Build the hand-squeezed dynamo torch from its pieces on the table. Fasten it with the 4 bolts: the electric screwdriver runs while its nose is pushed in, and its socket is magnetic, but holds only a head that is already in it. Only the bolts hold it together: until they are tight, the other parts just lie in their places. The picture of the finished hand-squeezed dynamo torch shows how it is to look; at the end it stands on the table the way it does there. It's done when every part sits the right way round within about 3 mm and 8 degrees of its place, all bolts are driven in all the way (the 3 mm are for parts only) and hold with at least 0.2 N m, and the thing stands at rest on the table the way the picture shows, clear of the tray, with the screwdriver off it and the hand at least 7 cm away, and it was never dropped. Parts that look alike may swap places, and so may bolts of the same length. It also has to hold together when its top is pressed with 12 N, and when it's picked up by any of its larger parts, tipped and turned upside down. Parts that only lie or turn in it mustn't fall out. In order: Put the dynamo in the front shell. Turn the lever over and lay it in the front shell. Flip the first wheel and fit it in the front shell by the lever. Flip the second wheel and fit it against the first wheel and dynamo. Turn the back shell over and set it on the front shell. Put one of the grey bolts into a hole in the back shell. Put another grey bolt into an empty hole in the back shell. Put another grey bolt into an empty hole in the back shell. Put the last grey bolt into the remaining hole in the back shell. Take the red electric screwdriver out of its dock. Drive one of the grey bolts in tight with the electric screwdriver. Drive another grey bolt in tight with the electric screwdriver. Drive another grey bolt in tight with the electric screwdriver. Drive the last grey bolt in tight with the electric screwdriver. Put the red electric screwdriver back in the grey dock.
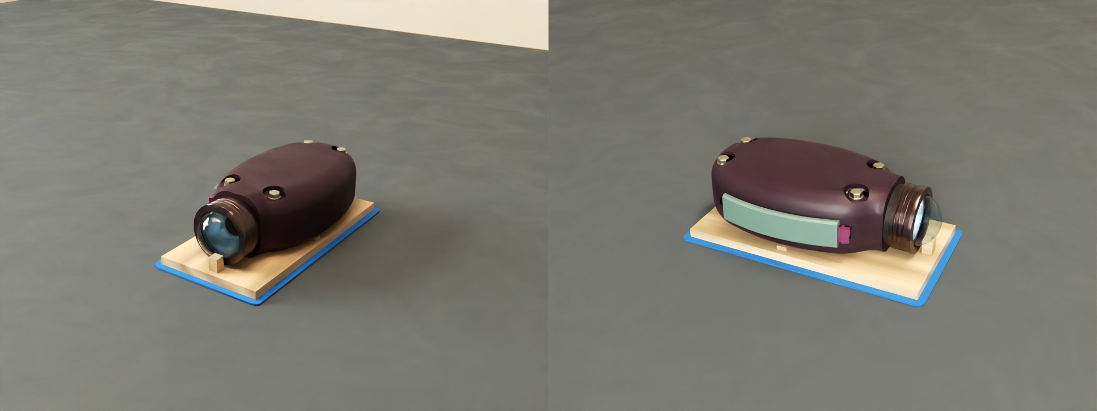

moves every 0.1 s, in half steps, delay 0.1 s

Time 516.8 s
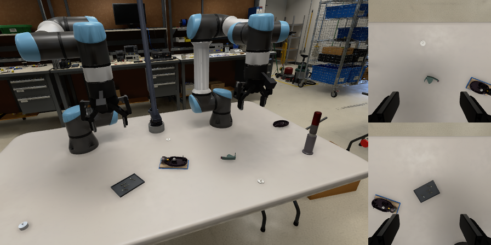C525 R436570396499600500404499471085 L558567425500600499404500471085

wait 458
R498502499500500500460 L500502500500498500460
R492508494500498500460 L498508504500496500460
R484516488500494500460 L496516507499490502460
R474528480500492500460 L495526511497484501460
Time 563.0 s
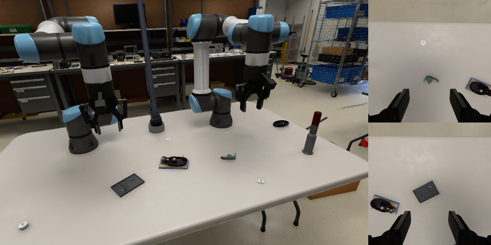C525 R434571395499600500405499469045 L558569426500600499405499468045

R462538472500488500467 L493536514497476501473
R450550466500484500500 L490548520497470501500
R441556462500482500500 L490558524496466503500
R439558461500482500500 L491560527496464503500
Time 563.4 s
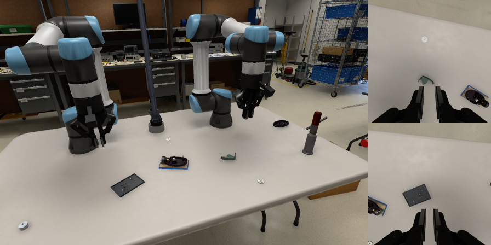C525 R426580389500600501408500460012 L557578429499600497413498451018

R437558460497482501500 L491558527496464503500
R438558458497482501500 L492556525496464503500
R441560457497482501500 L493558523496464503500
R439560456499482502500 L492560525496464503500
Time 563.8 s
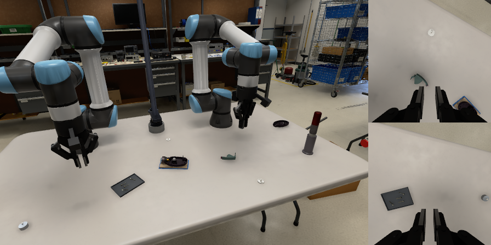C525 R411594379500600500415500447012 L555592435498600494432494427017

R439558456499480502500 L489558526495464502500
R439556456497480501500 L491558527495464502500
R438556458498482499500 L492558525496464503500
R437556460500482500500 L492558525496464503500
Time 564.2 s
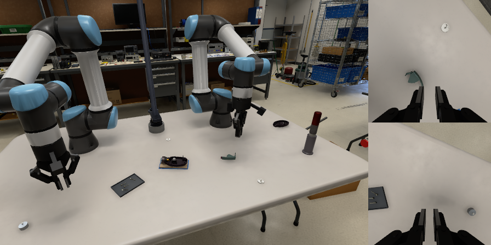C525 R398607370500600500424500435012 L553605441498600491454491412017

R436558457499482502500 L491556527496464503500
R435554455499482502500 L488554528496464503500
R435550455499482502500 L488552530496464503500
R440546459497484501500 L487548531496468503500
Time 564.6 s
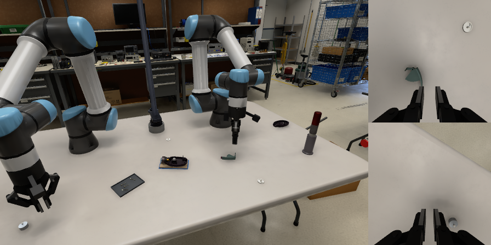C525 R384619360500600501434501425012 L550617447498599488480488403017

R451540464497486501500 L488542530497474501500
R464532473497490501500 L488532523499480502500
R477522484499494502500 L492524516499486502500
R487514494 L496516507
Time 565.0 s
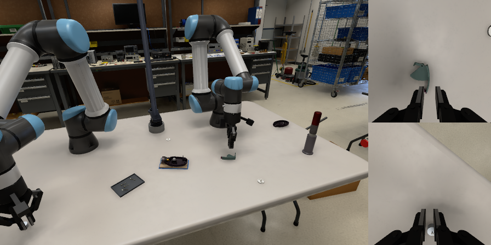C525 R376626355500600500439500420012 L548624451499599486495486401018

R496508498 L500510504
hold
L500500500
hold
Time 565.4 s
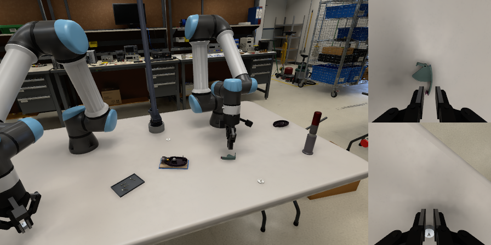C525 R375627354499600500440500420012 L548626452499599486497486401017

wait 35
R496502503500498500500
R490504506500496500500
R482508513501494498500
R474514521501492498500
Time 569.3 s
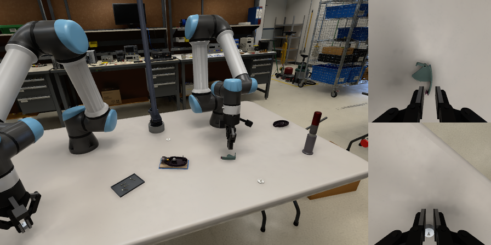C525 R374628355499600500441500419012 L548626452499599486497486401017

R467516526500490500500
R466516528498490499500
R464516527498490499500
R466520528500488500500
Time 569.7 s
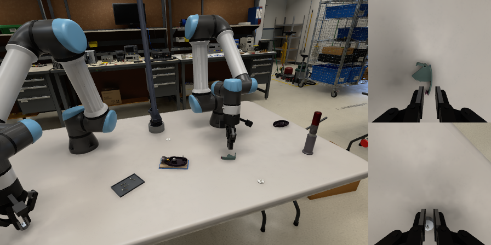C525 R366631361501600500447500415012 L548626452499599486497486401017

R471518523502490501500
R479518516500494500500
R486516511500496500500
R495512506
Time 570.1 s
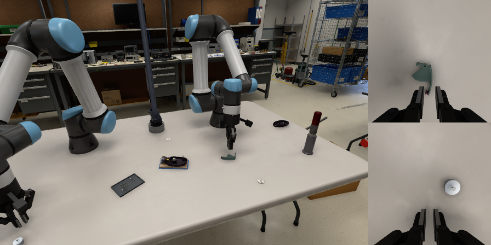C525 R361635365501600500453500412012 L548626452499599486497486401017

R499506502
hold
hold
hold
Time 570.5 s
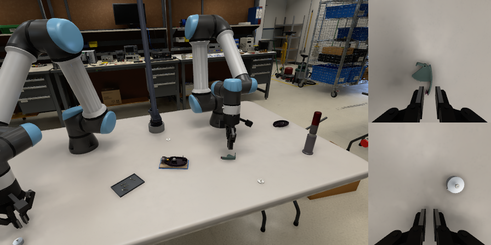C525 R360636366501600500453500412012 L548626452499599486497486401017

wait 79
R500494500
R501488498
R506484492
R516480486500498500500
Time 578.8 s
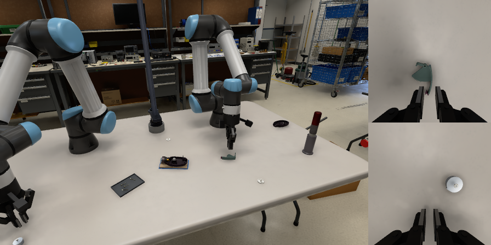C525 R361635365501600500453500412012 L548626452499599486497486401017

R528476476
R537476465499496502500
R547482454499494502500
R557486448500494500500
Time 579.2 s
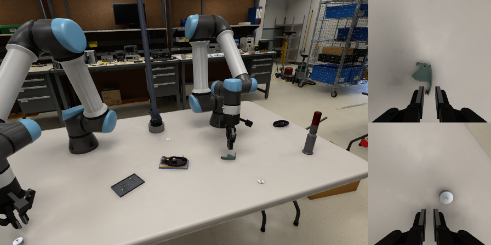C525 R369629358500600499456499410012 L548626452499599486497486401017

R561490445503494499500
R557490448500494500500
R549494455
R538496463498496499500
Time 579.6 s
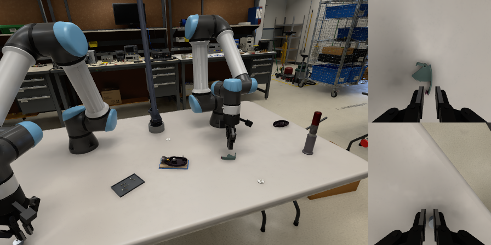C525 R381627347499600500460500409012 L548626452499599486497486401017

R526498475
R516496486
R507498495
hold
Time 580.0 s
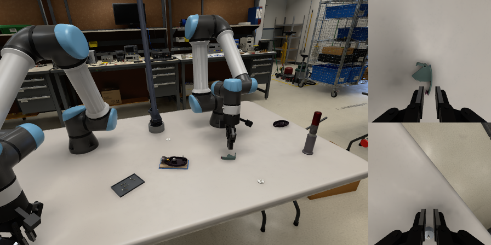C525 R385627343500600500461500408012 L548626452499599486497486401017

hold
hold
hold
R500500500
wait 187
R494502504
R486504506500504500500
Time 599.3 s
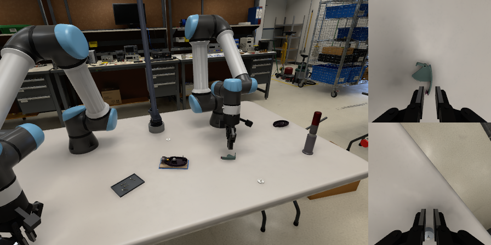C525 R384627343500600500461500408012 L548626452499599486497486401017

R474506512500508500500
R465508516500512500500
R460510518500514500500
R457510519500514500500
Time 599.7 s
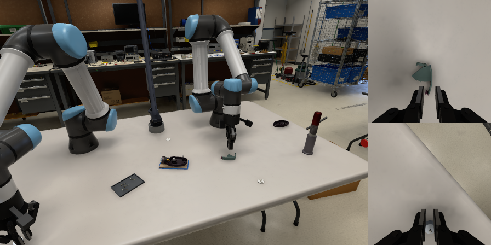C525 R377629346500600500453500412012 L548626452499599486497486401017

R457510519500514500500
R459512520500514500500
R465512516502512501500
R471514513502508501500
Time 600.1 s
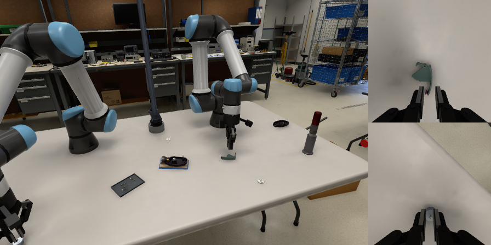C525 R369631350500600500445500417012 L548626452499599486497486401017

R483518507500504500500
R494520504500502500500
R499516502
R500510500
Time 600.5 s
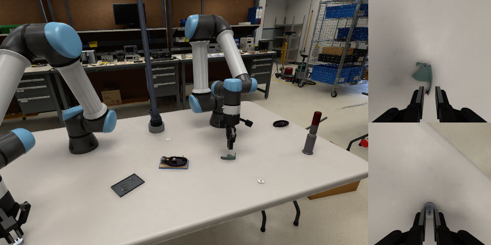C525 R367635351500600500443500418012 L548626452499599486497486401017

hold
hold
R500500500
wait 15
R501502498
R501504498500502500500
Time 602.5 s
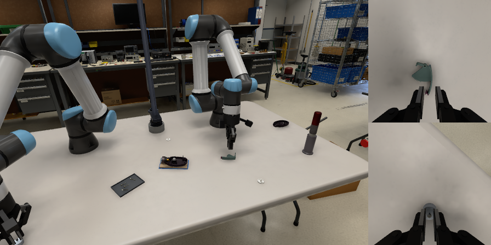C525 R366636351500600500443500418012 L548626452499599486497486401017

R503506499
hold
R500502500500500500488
hold
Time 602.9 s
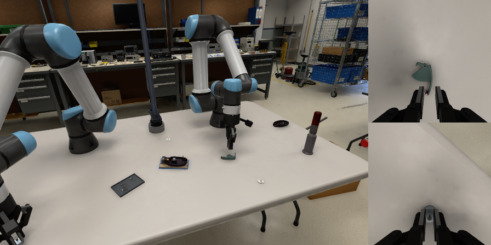C525 R367637351500600500442500418012 L548626452499599486497486401017

hold
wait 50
R500498500
R500492500
R502480501
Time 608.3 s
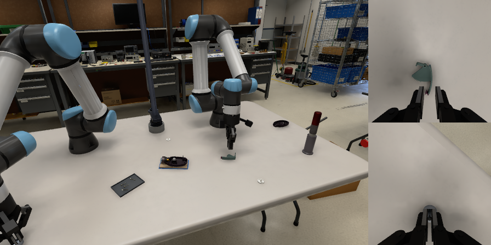C525 R367636351500600500442500418005 L548626452499599486497486401017

R504470504500502500500
R510458507
R520446514500502500500
R531438522500504500500
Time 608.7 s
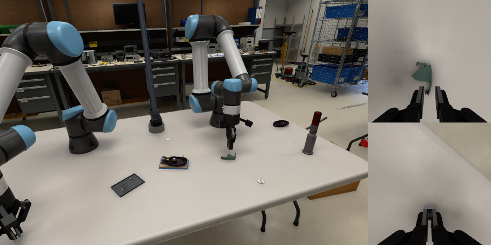C525 R368630352500600500442500419005 L548626452499599486497486401017

R544444533502508501500
R556454541502508501500
R564468547500508500500
R570478553500508500500
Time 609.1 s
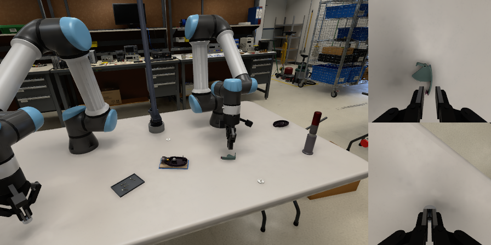C525 R379618360499600500437499422005 L548626452499599486497486401017

R578488559501508498500
R581496562501508498500
R580500564501508498500
R576500562502508501500
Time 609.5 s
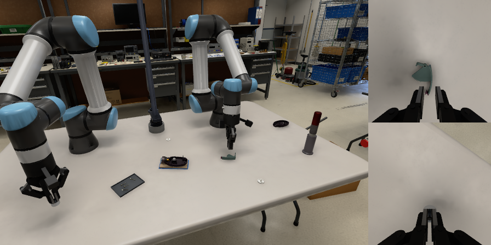C525 R395616373499600500433499426005 L548626452499599486497486401017

R575500560503508499500
R580502560501508498500
R582504561501508498500
R580504560500508500500
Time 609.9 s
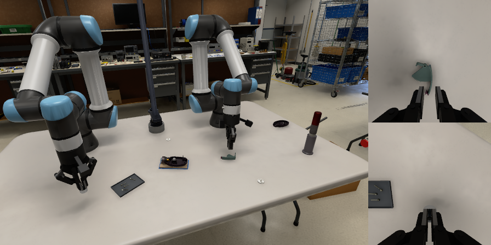C525 R412616386499600500428499430005 L548626452499599486497486401017

R578500559501508498500
R578498559501508498500
R580498560501508498500
R582500561500508500500
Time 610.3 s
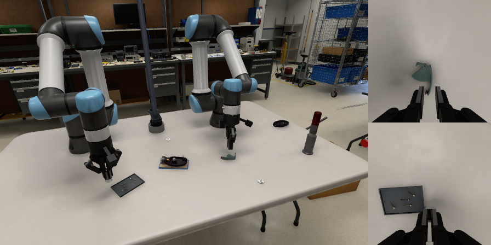C525 R430616399499600500424499435005 L548626452499599486497486401017

R581502558501508498500
R582502556501508498500
R580500560501508498500
R577500561501508498500
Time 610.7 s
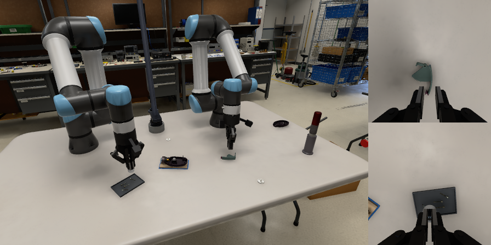C525 R447616412498600500420499440005 L548626452499599486497486401017

R575498560501508498500
R579500561501508498500
R580502560501508498500
R575508555501508498500
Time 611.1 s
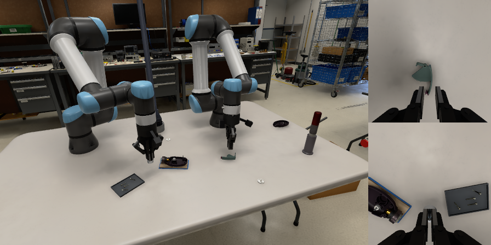C525 R464616425498600500416499445005 L548626452499599486497486401017

R569516550501508498500
R562526546501508498500
R551532537
R537534525499504497500
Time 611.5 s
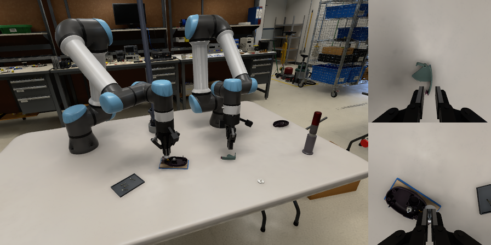C525 R477620435498600500414498450005 L548626452499599486497486401017

R522530513
R510522507
R504516502
R500508500500500500500
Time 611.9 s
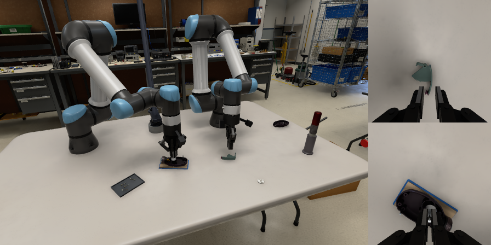C525 R483626439499600500413499451005 L548626452499599486497486401017

hold
hold
hold
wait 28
R502502501502500501500
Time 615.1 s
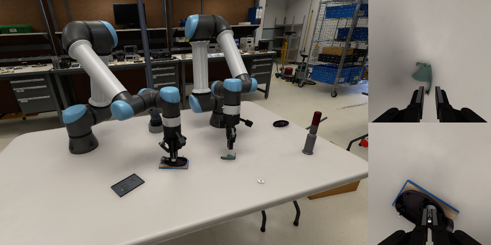C525 R483627439499600500413499451005 L548626452499599486497486401017

R502506501504502502500
R499508502
R499508502
R500508500
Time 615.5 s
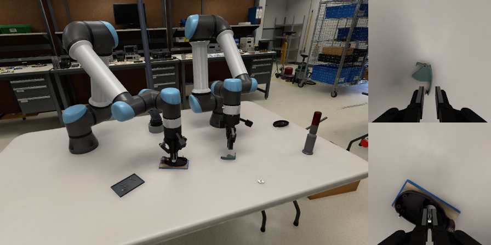C525 R483628439498600501412499452005 L548626452499599486497486401017

R500508500
R500506500
R500504500
R500504500
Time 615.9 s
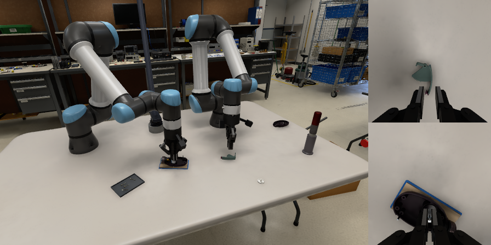C525 R483630439498600501412499452005 L548626452499599486497486401017

R500504500
R500504500
R500504500
hold
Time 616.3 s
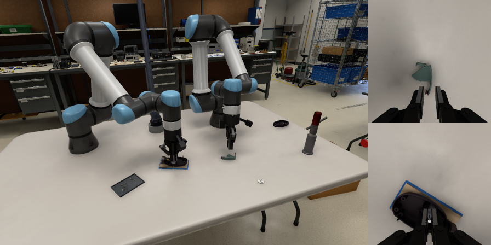C525 R483631439498600501412499452005 L548626452499599486497486401017

R500504500
R500506500
R500506500
R500506500
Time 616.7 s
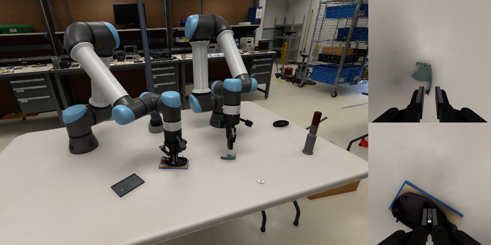C525 R483632439498600501412499452005 L548626452499599486497486401017

R501506498
R501506498
R500506500
R500504500
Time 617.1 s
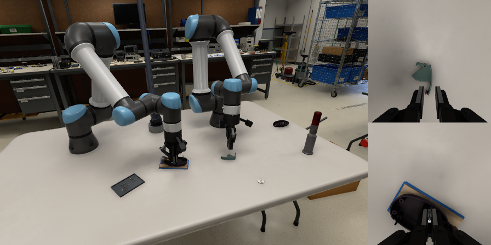C525 R483633439498600502412499452005 L548626452499599486497486401017

hold
hold
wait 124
R500502500500500500514
R500502500500500500507 L499508497
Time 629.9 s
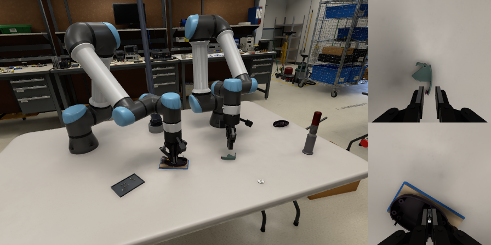C525 R483633439498600501412499452014 L548626452499599486497486401017

L500518496
L499532493499500502500
R500502500 L500540491
L500540491
